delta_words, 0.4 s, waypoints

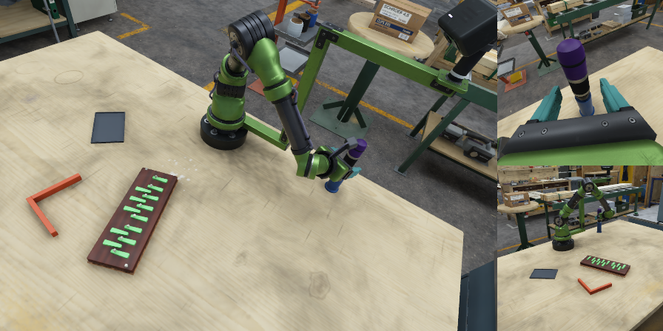R 392 558 549, 75 41 52, 57 0 -82, 72. Camera 1460, 13 74 65, 98 -18 0

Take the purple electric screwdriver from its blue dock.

R right 16 away 11 tipaway 0
